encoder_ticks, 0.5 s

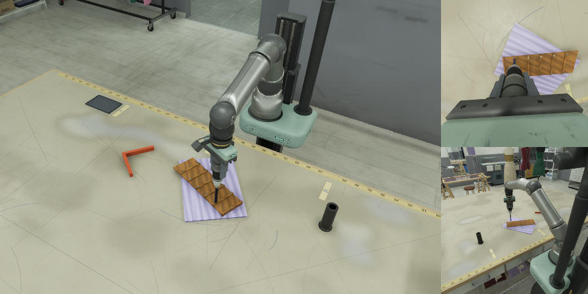R joints -18 38 -19 70 12 74 21, 652 66 186, 0 -1 -100, -38 -93 1, 36. Torso joints 407. Base. Camera 1444 443 1030, -69 -33 -65, -47 88 5
1848,2481,1828,2844,2182,2885,2289,36,407,0,0,2048

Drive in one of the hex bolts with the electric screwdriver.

1849,2475,1828,2859,2181,2877,2286,0,407,0,0,2048
